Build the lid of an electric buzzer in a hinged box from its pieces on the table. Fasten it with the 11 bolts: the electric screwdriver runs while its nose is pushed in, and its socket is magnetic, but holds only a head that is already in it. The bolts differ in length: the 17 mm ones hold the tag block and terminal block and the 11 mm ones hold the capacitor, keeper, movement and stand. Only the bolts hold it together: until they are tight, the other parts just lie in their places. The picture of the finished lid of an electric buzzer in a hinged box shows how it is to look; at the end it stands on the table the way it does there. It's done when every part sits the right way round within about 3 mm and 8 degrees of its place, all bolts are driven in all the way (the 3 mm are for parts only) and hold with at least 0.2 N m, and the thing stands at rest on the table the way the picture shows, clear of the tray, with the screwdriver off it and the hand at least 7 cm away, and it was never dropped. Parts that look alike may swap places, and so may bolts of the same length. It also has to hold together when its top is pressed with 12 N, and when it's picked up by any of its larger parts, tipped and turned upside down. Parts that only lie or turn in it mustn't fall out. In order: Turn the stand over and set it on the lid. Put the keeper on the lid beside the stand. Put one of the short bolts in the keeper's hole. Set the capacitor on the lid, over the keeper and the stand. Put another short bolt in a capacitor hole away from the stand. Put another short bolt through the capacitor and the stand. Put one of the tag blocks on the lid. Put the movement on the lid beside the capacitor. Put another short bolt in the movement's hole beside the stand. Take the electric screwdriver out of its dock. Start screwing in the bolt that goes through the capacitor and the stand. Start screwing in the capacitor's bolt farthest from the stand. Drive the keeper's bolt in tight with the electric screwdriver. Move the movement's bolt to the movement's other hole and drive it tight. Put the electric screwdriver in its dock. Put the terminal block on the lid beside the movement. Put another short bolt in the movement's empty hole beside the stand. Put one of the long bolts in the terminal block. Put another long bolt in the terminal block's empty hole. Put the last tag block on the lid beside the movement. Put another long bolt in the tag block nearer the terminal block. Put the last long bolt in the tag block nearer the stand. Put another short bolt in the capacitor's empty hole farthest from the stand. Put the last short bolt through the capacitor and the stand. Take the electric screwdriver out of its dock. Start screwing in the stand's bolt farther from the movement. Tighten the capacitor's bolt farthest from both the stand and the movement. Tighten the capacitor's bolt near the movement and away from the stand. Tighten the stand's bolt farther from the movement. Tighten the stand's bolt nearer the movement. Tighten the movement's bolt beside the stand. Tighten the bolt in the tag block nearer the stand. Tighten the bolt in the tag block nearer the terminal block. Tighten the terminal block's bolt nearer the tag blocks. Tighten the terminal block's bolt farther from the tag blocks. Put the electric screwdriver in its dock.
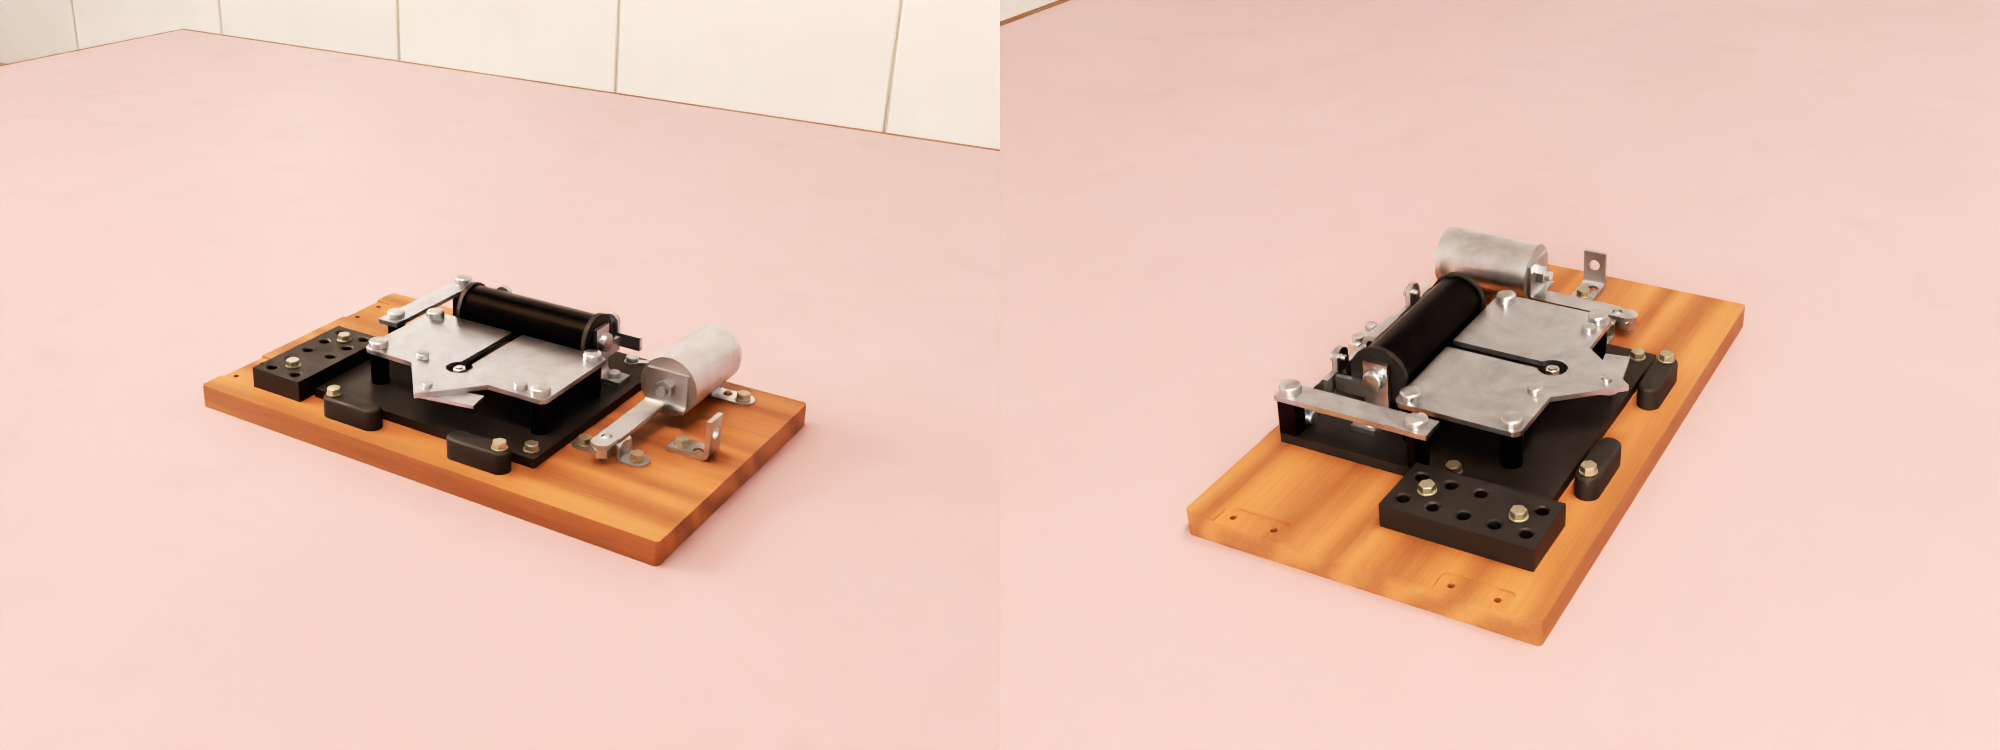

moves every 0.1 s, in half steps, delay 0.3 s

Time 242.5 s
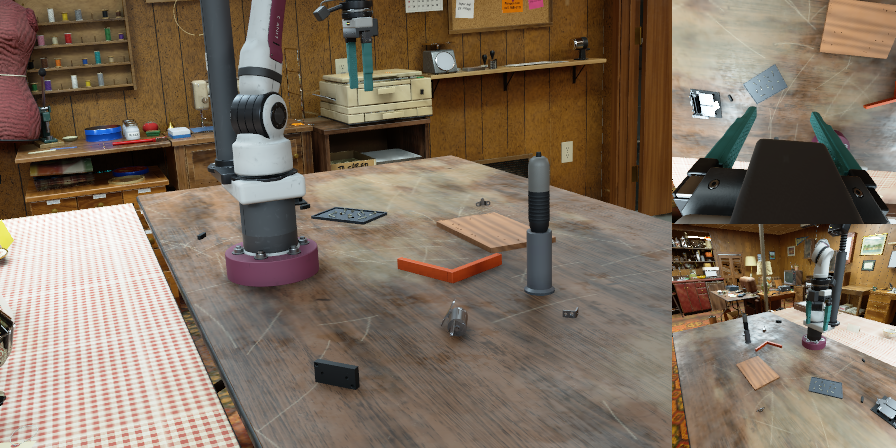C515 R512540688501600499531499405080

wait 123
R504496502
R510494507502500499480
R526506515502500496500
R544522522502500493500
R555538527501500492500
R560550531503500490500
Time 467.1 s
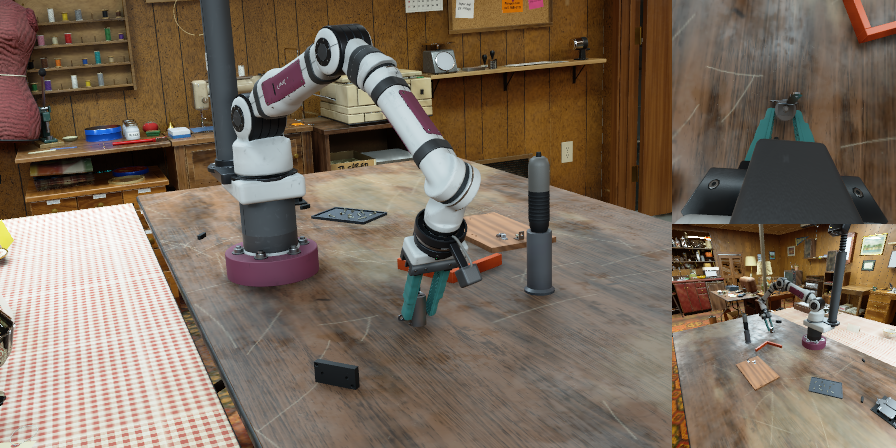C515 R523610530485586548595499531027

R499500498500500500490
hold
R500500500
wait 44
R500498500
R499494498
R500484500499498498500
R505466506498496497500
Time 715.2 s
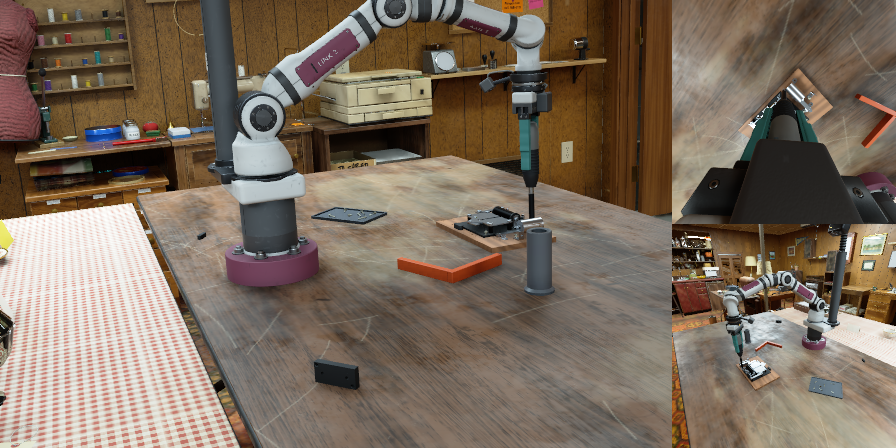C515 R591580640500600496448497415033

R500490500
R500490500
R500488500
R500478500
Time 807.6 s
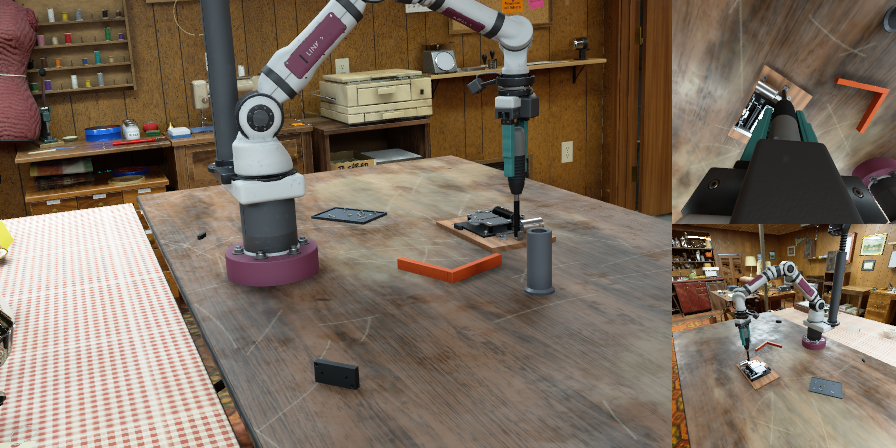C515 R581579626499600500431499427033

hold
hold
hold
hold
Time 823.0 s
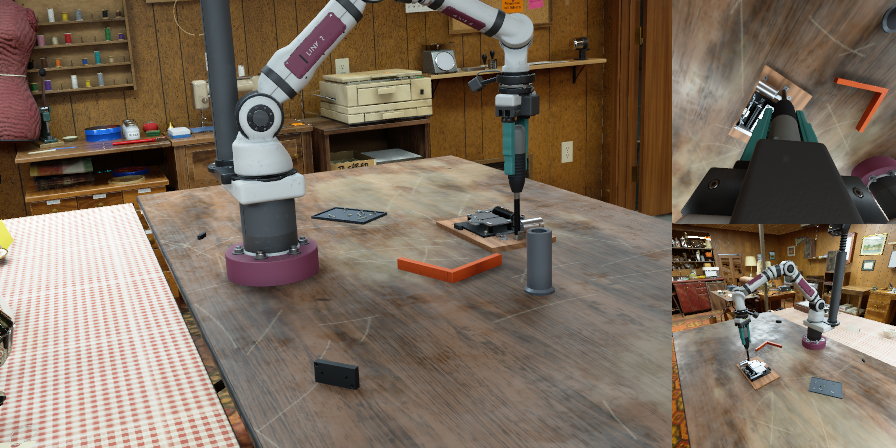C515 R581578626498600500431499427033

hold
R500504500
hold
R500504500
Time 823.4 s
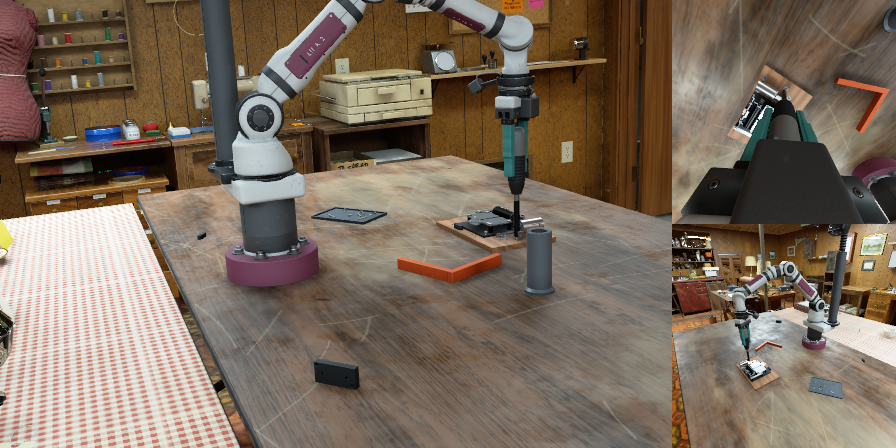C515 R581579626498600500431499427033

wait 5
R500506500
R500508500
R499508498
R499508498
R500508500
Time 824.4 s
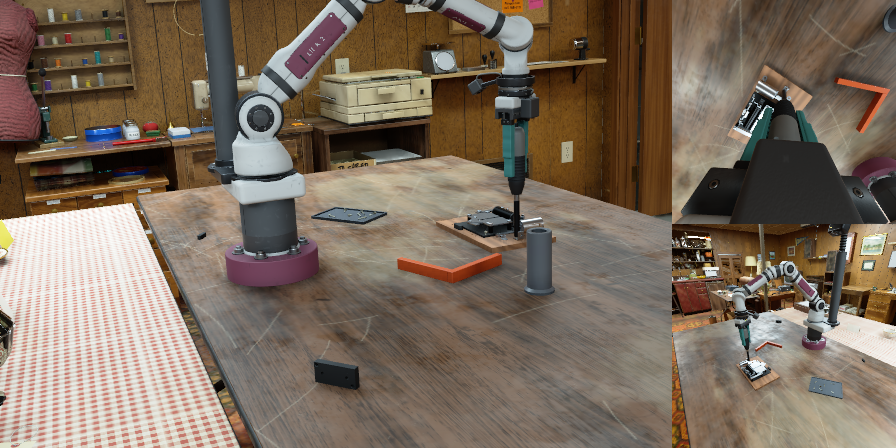C515 R581580626498600500431499427033

hold
R500508500
hold
hold
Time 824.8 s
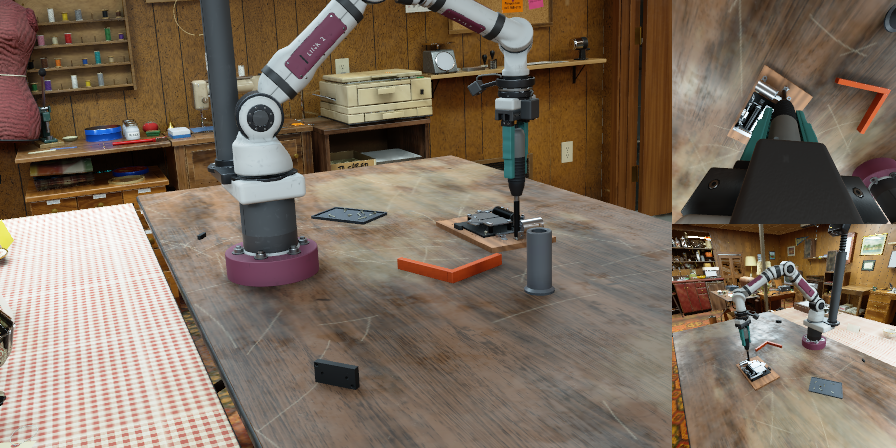C515 R581580626498600500431499427033

hold
R500508500
hold
R500510500
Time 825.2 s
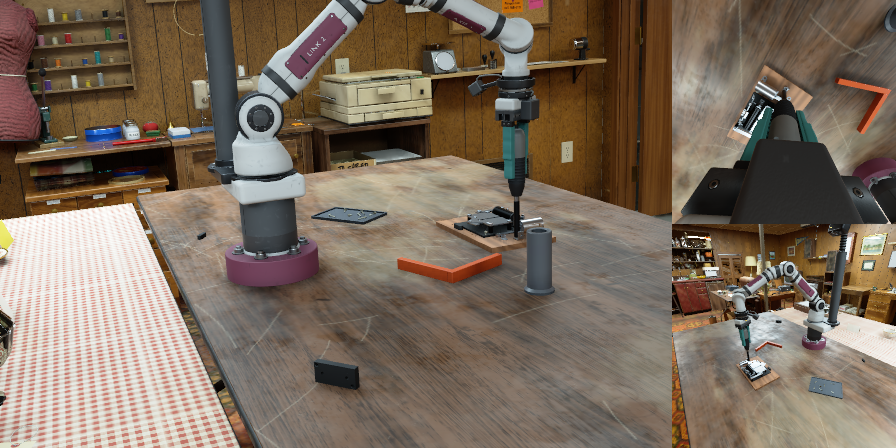C515 R581580626498600500431499427033

hold
hold
hold
hold
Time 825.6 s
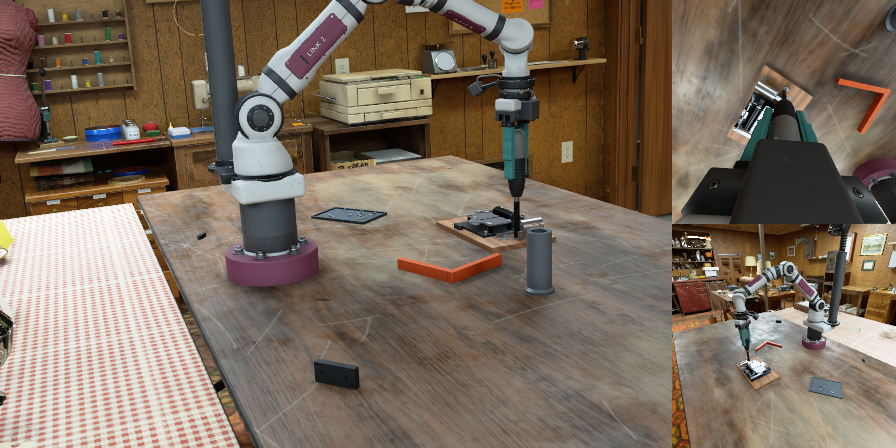C515 R581581626498600500431499427033

hold
hold
hold
hold
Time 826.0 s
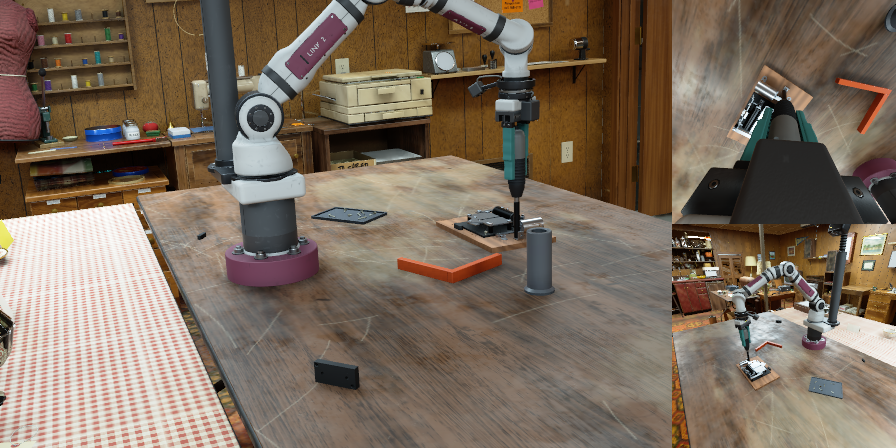C515 R581581626498600500431499427033

hold
hold
hold
hold
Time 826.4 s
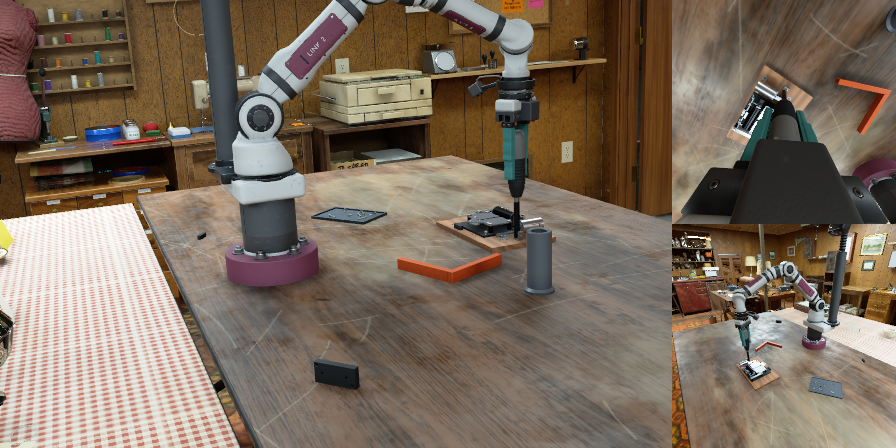C515 R581581626498600500431499427033

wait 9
R498504501
R498498501
R500496500
hold
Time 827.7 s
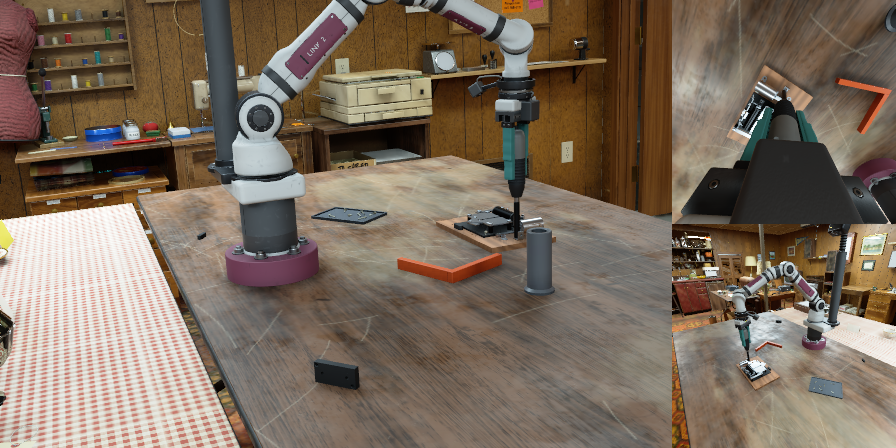C515 R581581626498600500431499427033

hold
hold
hold
hold
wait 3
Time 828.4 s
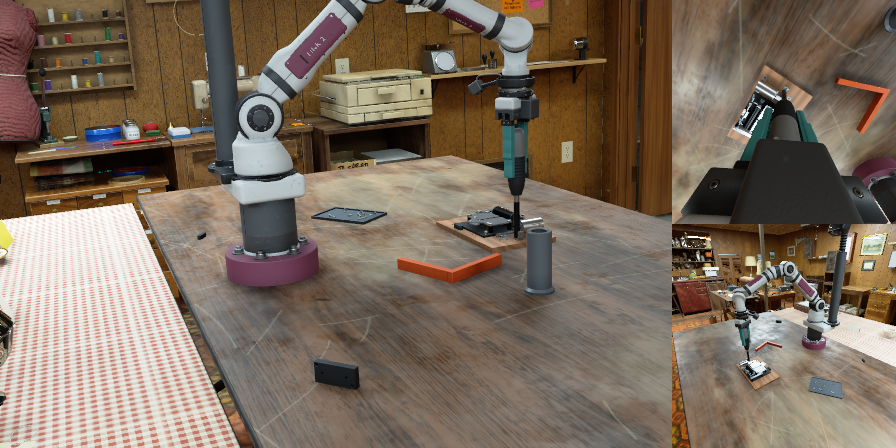C515 R581580626498600500431499427033

hold
hold
hold
hold
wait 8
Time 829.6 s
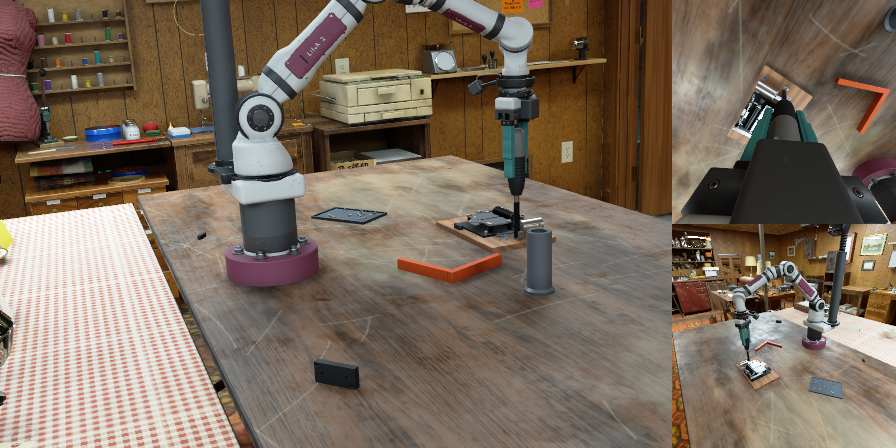C515 R581580626498600500431499427033

hold
hold
hold
hold
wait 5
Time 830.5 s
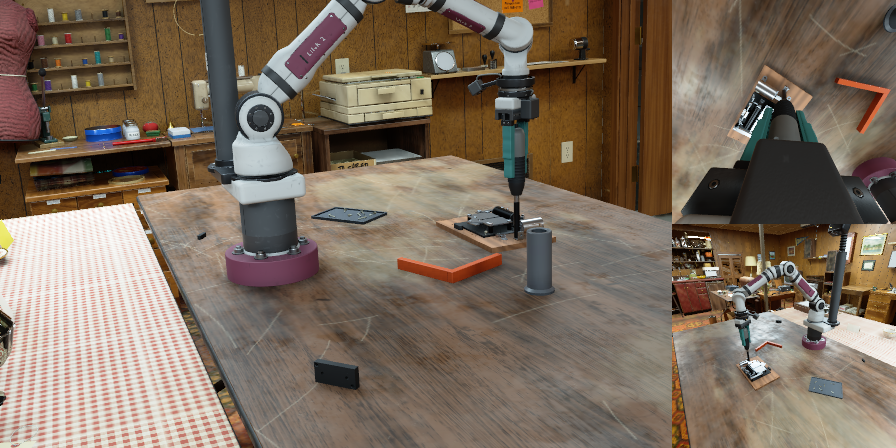C515 R581580626498600500431499427033

hold
hold
hold
hold
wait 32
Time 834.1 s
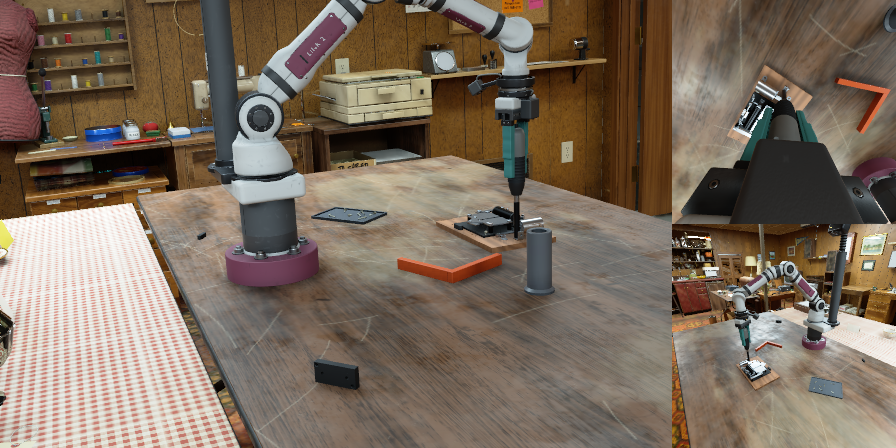C515 R581580626498600500431499427033

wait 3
R500500500500496500500
R500498500500492500500
R500496500
hold
R500492500
R496488501500502500500
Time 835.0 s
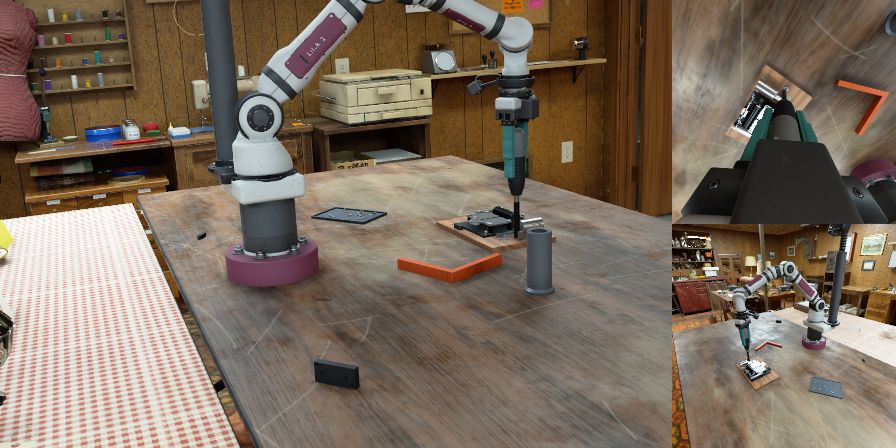C515 R581580626498600500433499425033

R487478502500506500500
R476476505500512500500
R460482510500520500500
R448490511501526502500
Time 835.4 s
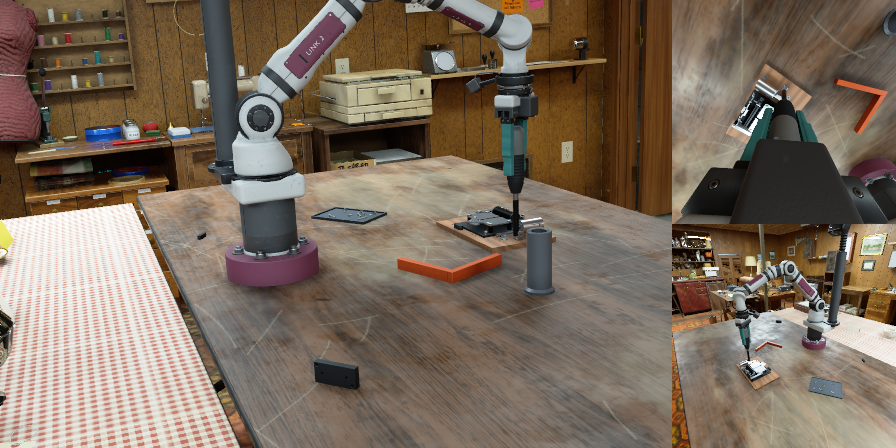C515 R580578626499600500433499426033

R450496510501524502500
R459502508501518502500
R472504506500512503500
R482502503500506503500
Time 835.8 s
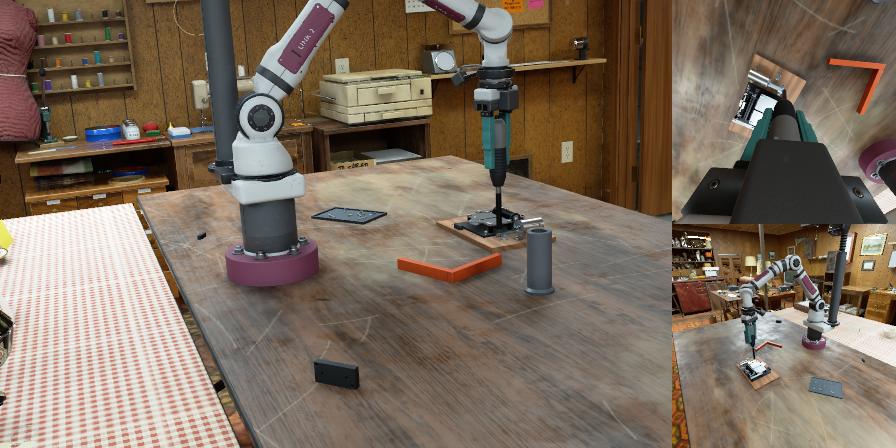C515 R572575628499600501422500437033

R493500500
hold
hold
hold
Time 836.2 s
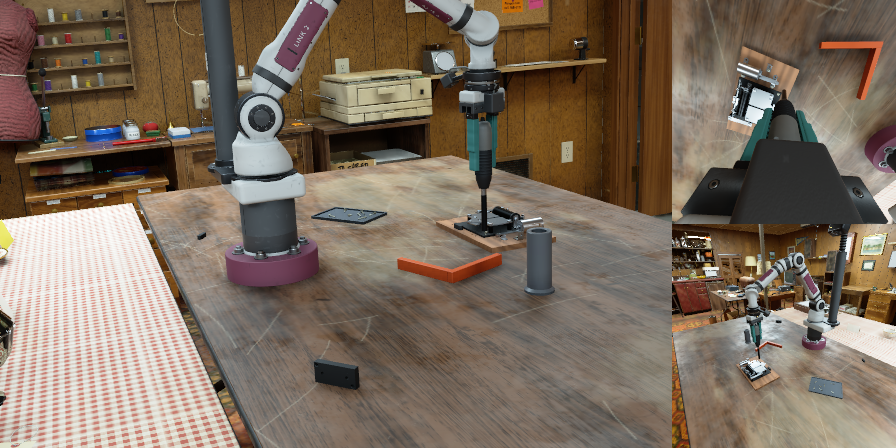C515 R566576629498600501418499443033

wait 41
R503496508
R507494520
R508498521
R506504515
R503506508
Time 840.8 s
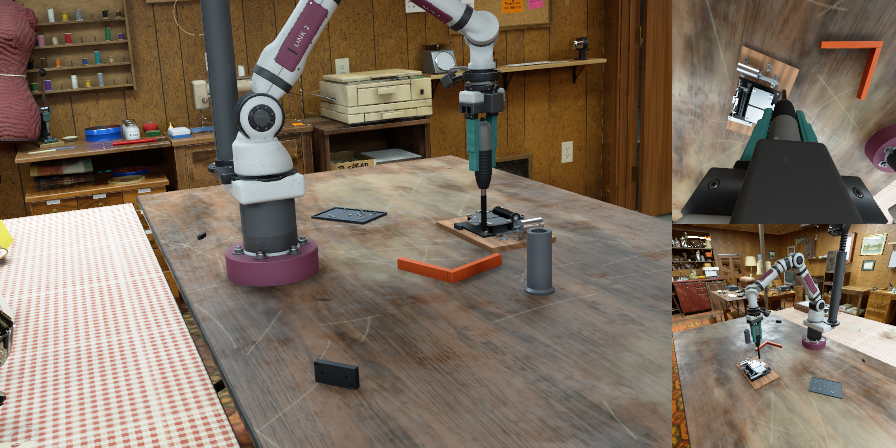C515 R566576630498600501418499443033

hold
R501500502
hold
R500502500
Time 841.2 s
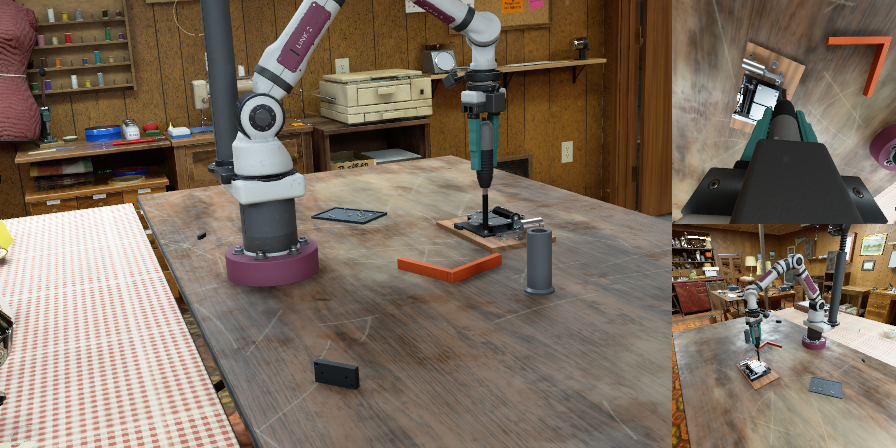C515 R568577633498600501418499443033

R498504501
hold
R500502500
R499502498
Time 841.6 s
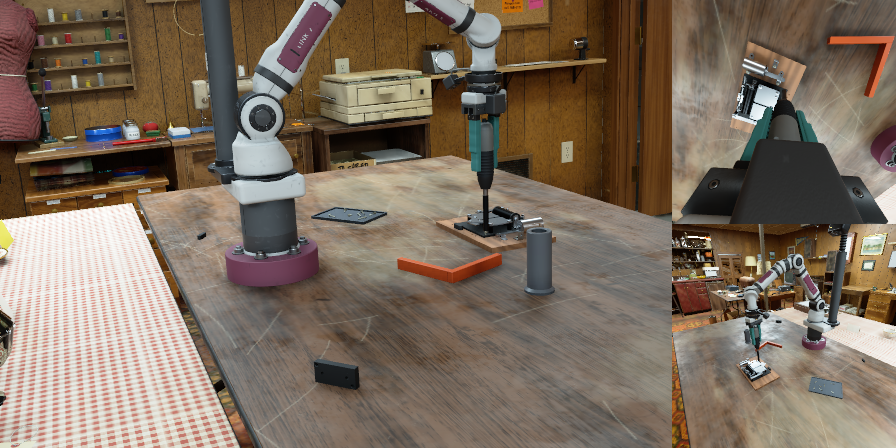C515 R568577633498600501418499443033

R499502498
R500502500
hold
R500504500
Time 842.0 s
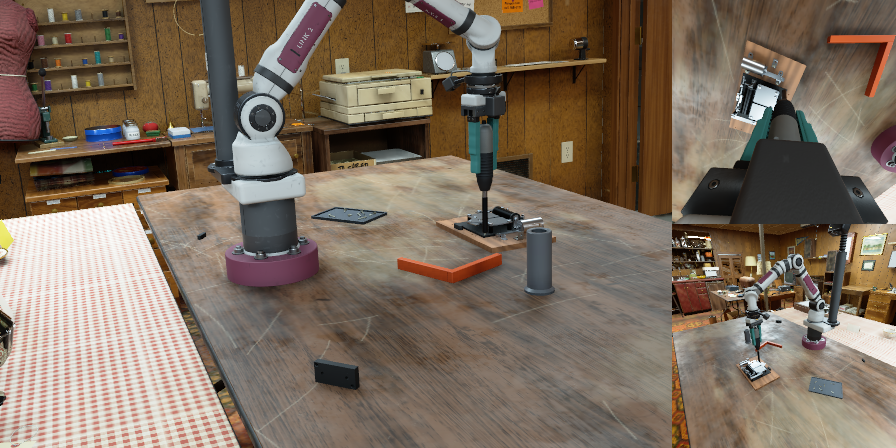C515 R568578633498600501418499443033

hold
hold
hold
hold
hold
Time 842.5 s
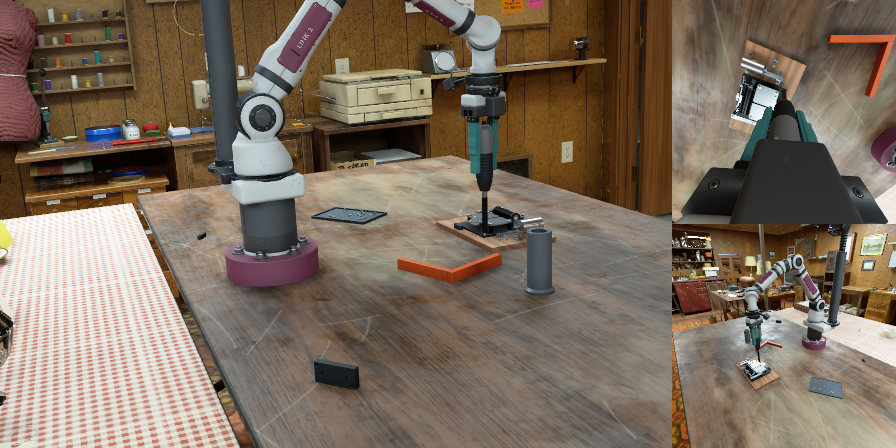C515 R568578633498600501418499443033

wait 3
R502502499
R502500499
R500500500499494498500
R500500500499484498500
R500500500499466498500
R500502500499448498500
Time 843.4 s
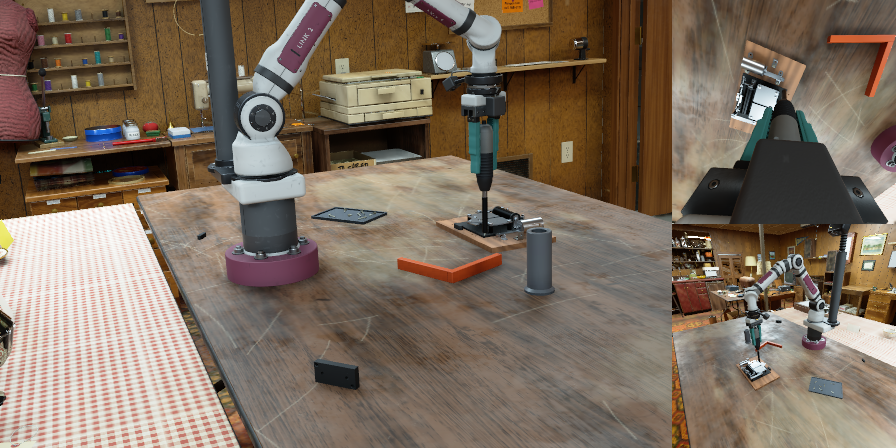C515 R568578633498600501418499443033

R500502500499430498500
R499502498500418500500
R499502498500410500500
R500502500500404500500
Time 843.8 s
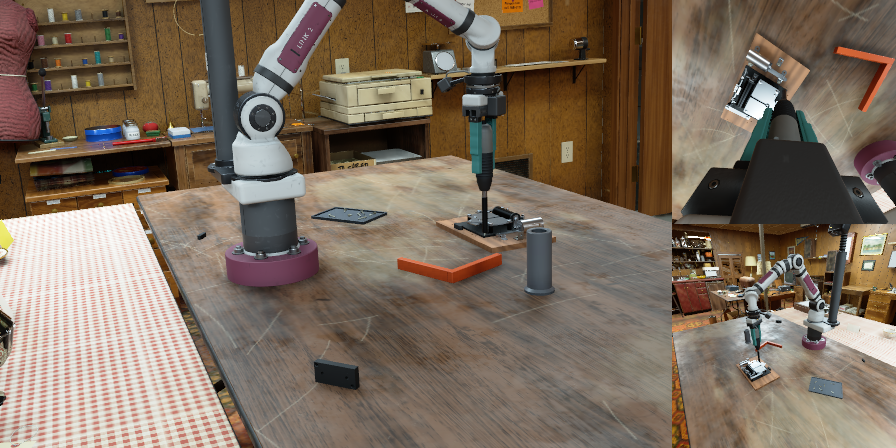C515 R567578633498600500434499425033

R500502500500404500500
R500502500502406499500
R500502500502414499500
R500502500500426500500
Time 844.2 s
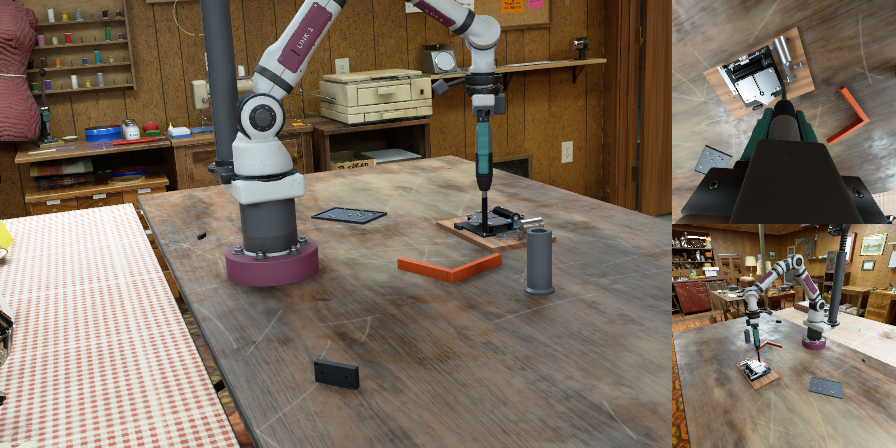C515 R567578633498600499494499400033

R500502500500442500500
R500502500500460500500
R500502500500478500500
hold
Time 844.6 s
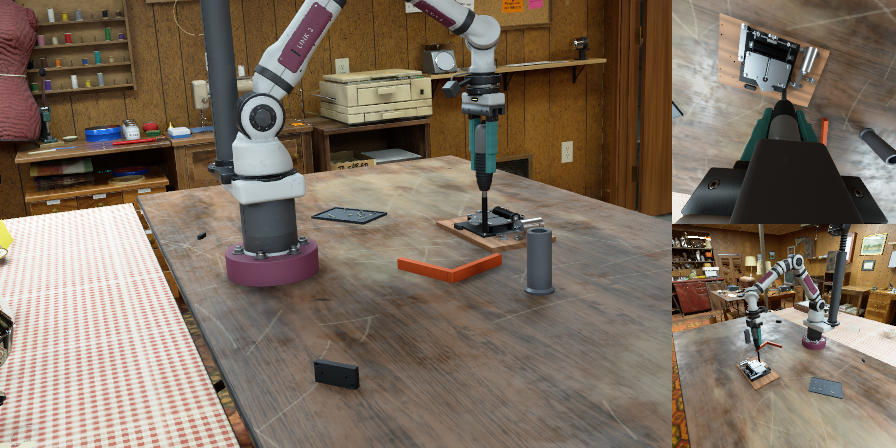C515 R566578633499600499550499413033

hold
hold
hold
hold
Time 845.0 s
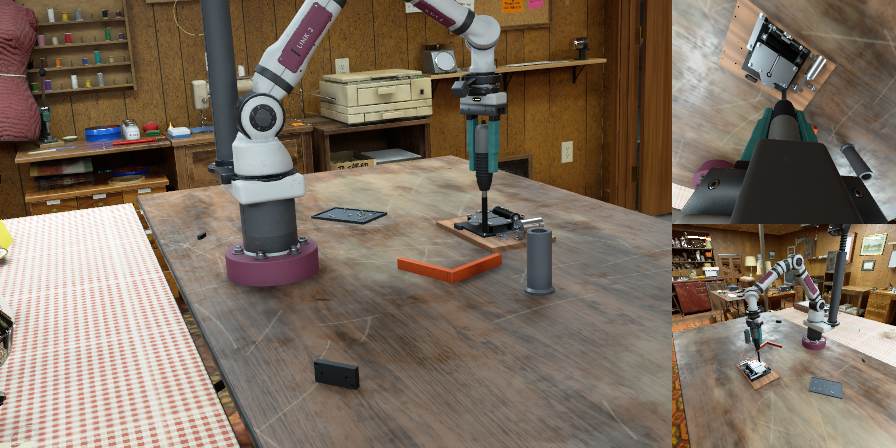C515 R566578632499600498570499429033

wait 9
R500500500
R500496500
R500488500
R504476499
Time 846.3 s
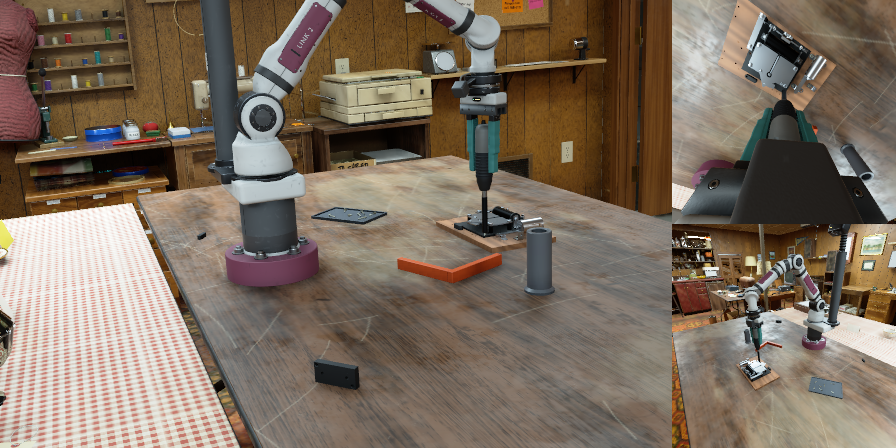C515 R566578632499600498570499429033

R509474496
R512482493
R514492495
R508496497
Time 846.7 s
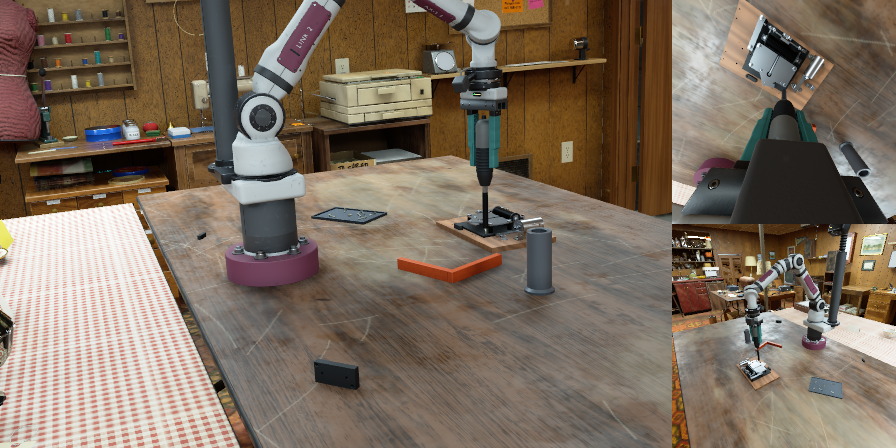C515 R567575632499600498570499429033

hold
hold
hold
hold
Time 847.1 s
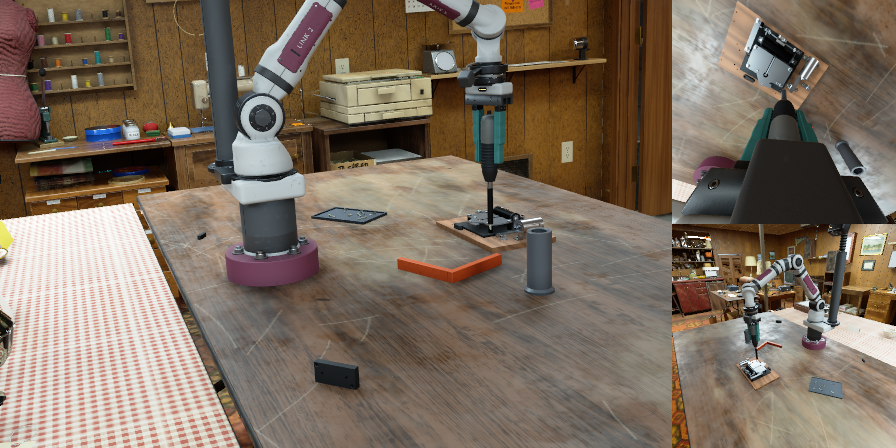C515 R569574631499600498570500429033

hold
hold
hold
hold
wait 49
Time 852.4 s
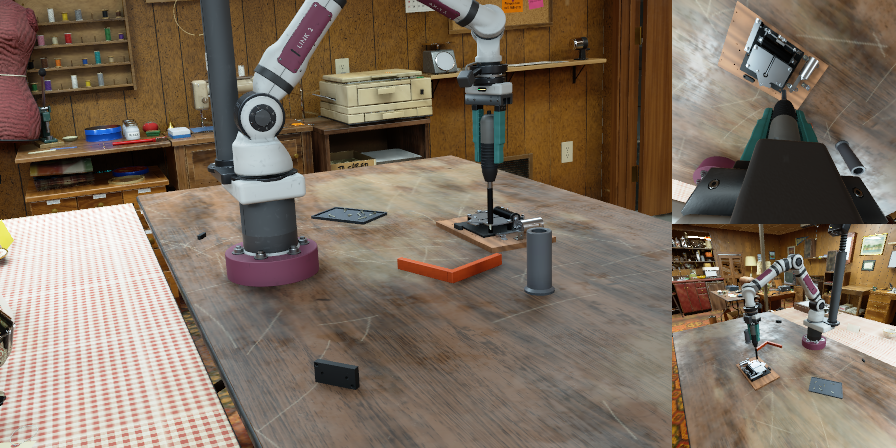C515 R569574631499600498570499428033

hold
hold
hold
hold
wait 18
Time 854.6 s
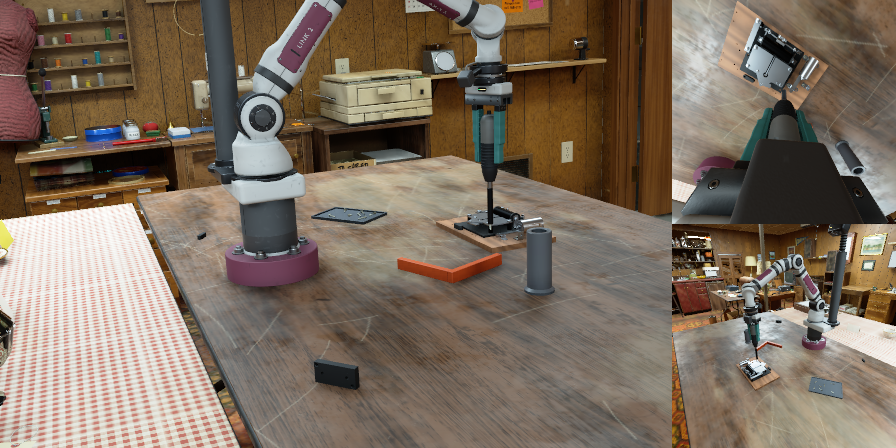C515 R569574631499600498570499428033

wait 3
R501492502
R501484502
R501468502
R502452506
R500438517502502499500
R500428530500506500500
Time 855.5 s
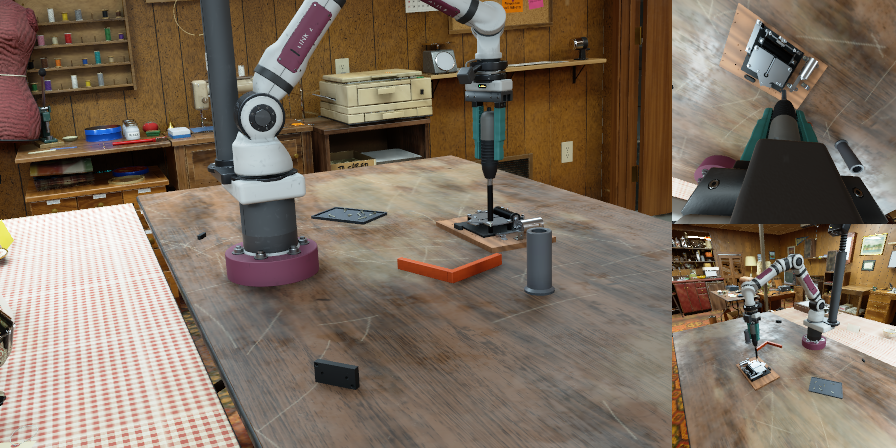C515 R569571631499600498570499428033

R497436547500510500500
R496456565500512500500
R494482576500512500500
R493508582502514499500
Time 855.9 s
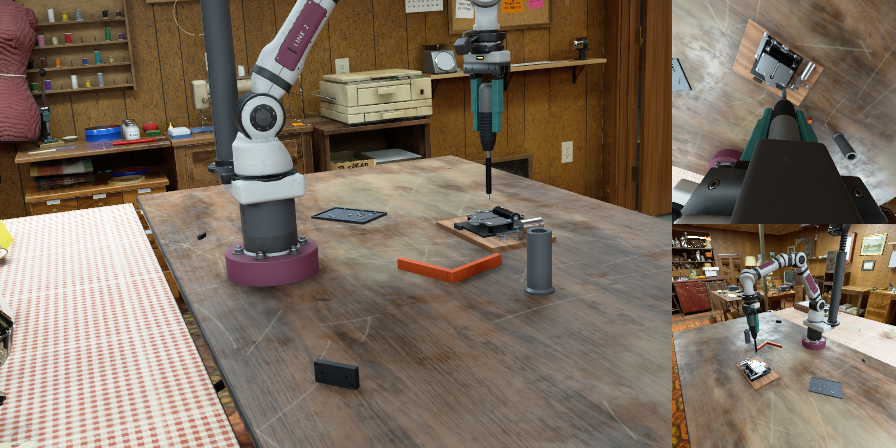C515 R569558636499600498568499426033

R495530578502514499500
R497546570502512499500
R495558558503510500500
R496564548503508500500
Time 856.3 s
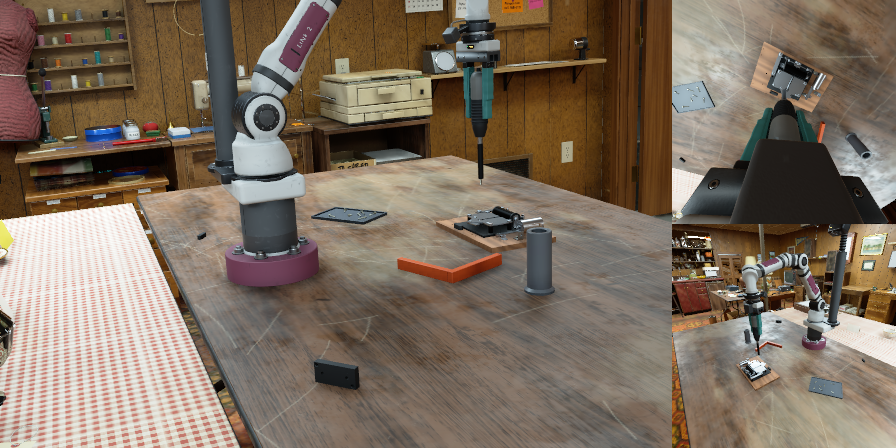C515 R568556653500600498560498420033

R496558535
R497546520500502500500
R499532508
R498520501
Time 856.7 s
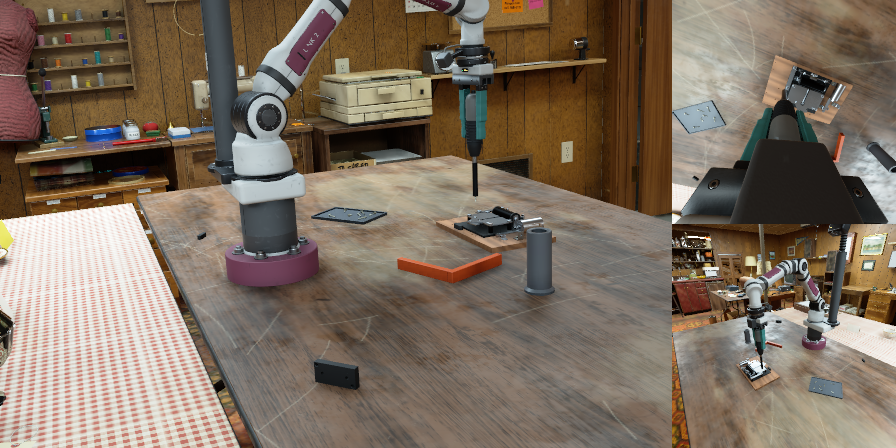C515 R567567664499600498555499416033

R499510498
hold
hold
hold
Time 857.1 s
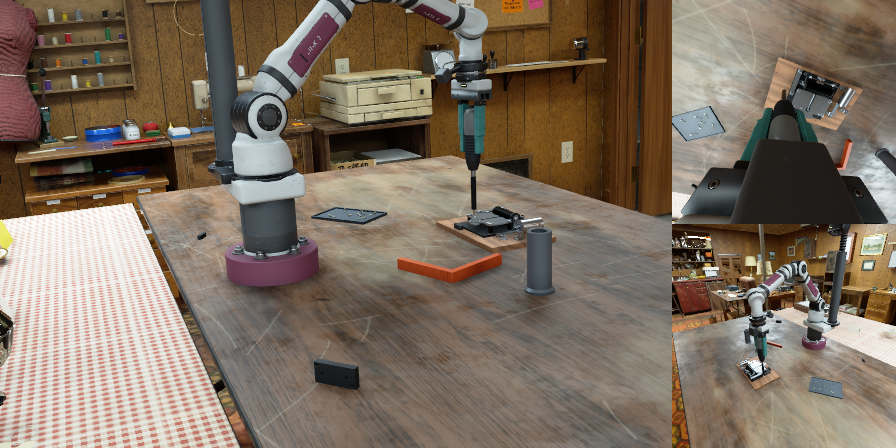C515 R566575666499600498554499416033

hold
hold
hold
hold
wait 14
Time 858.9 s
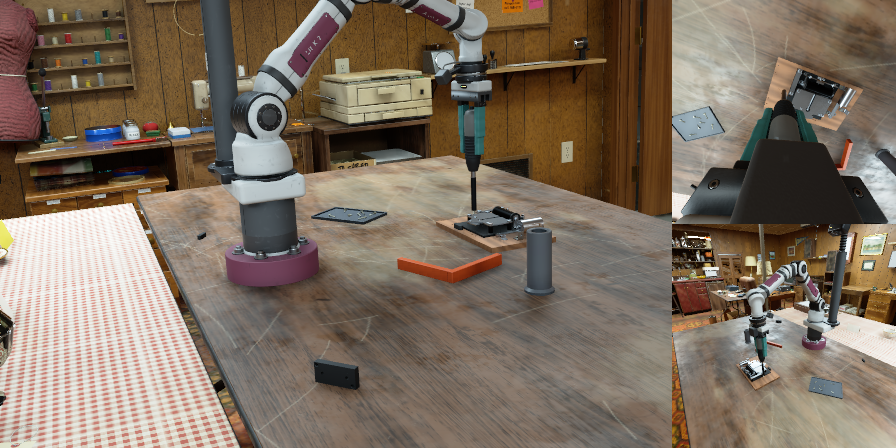C515 R567575666499600498554499416033

hold
hold
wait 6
R500490500
R499482498
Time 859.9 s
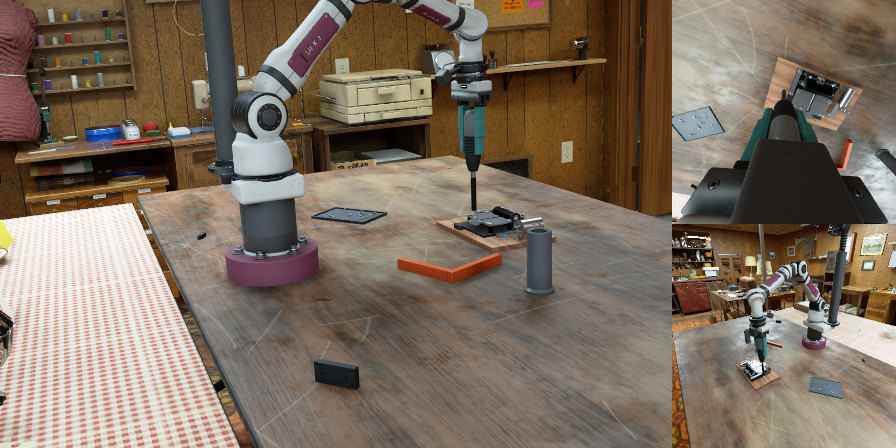C515 R567575666499600498554499416033

R497478485
R494478472
R496498471
R497522480
R498524491
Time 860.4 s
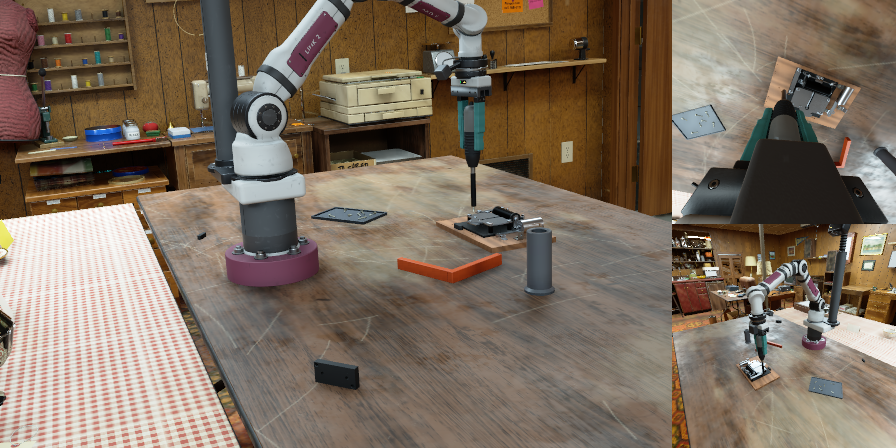C515 R566572665499600498554499416033

R499512498
R500506500
R500504500
R498502501
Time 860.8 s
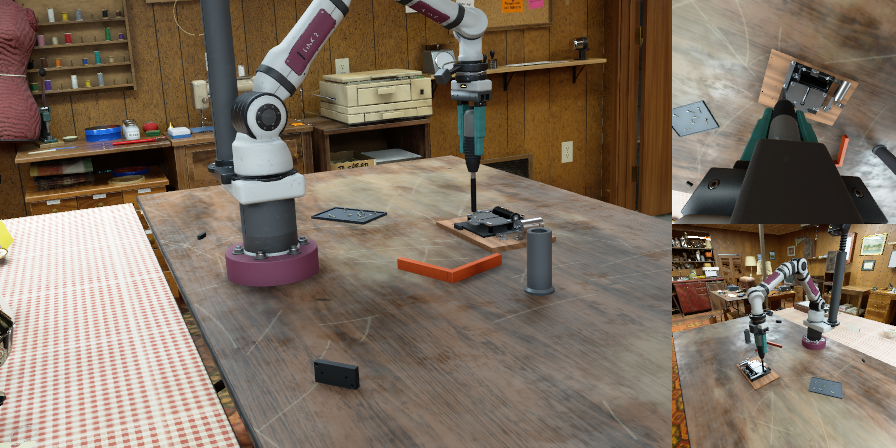C515 R566575661499600498554499416033

R498500501
R498502501
R500502500
R500504500
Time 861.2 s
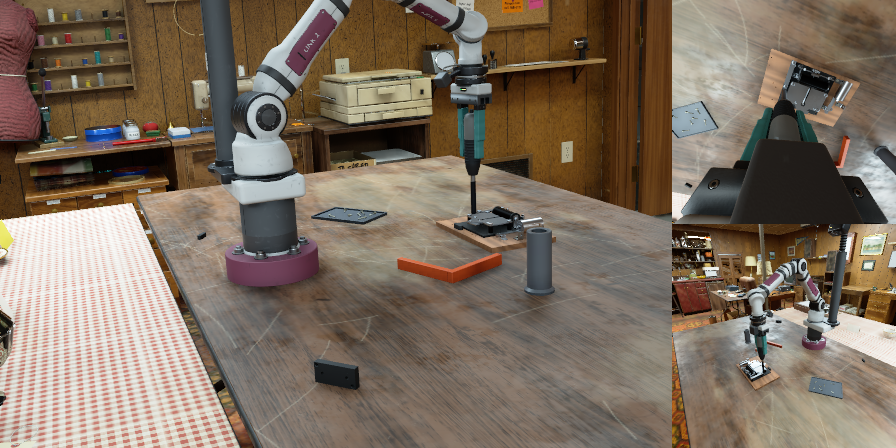C515 R565576661499600498554499416033

R500504500
R500504500
hold
hold
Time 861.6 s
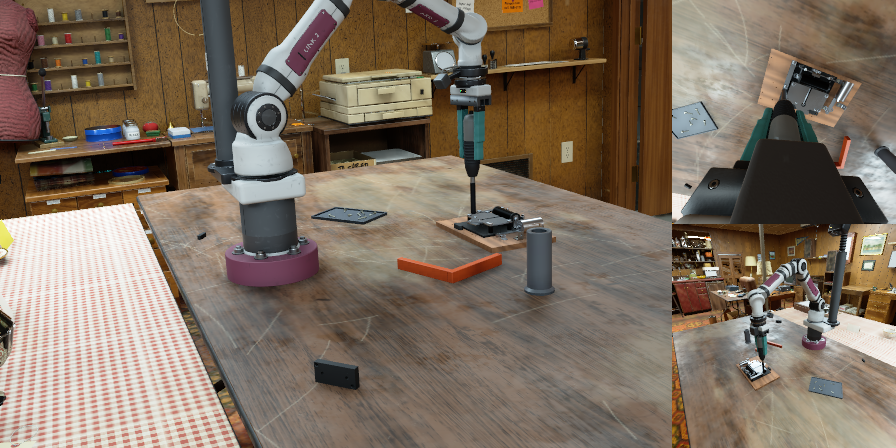C515 R565577661499600498554499416033

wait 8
R500502500
R500504500
R500504500
hold
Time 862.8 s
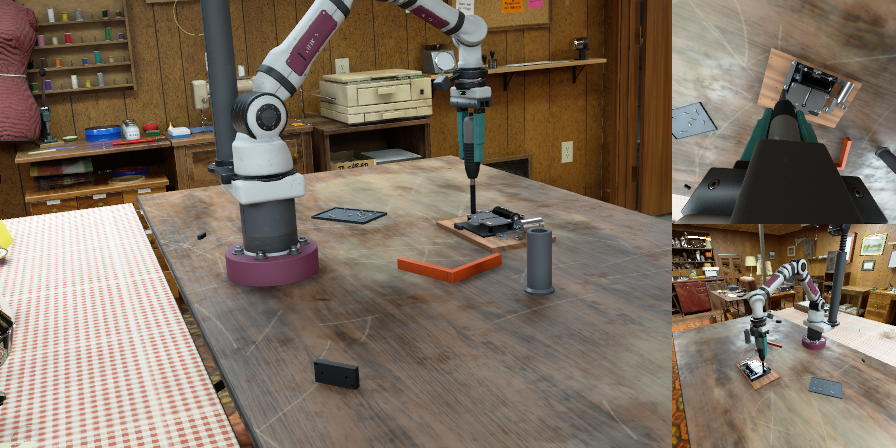C515 R565578661499600498554499416033

R498504501
hold
hold
hold
hold
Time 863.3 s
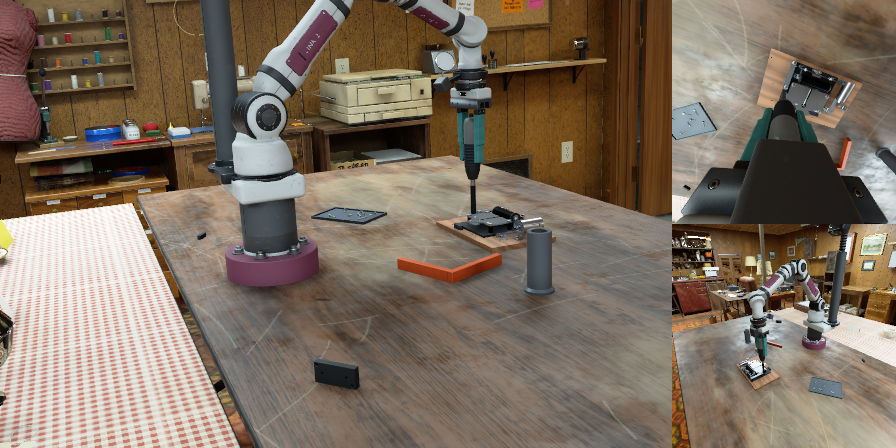C515 R565578661499600498554499416033

hold
hold
R500504500
R500506500
R500508500
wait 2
R500506500
